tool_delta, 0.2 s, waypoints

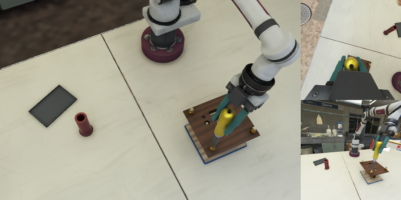R 177 708 334, -30 93 -22, -58 0 81, 34. Camera 1005, 0 87 49, 100 0 0

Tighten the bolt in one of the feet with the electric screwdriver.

R499500504500500500466
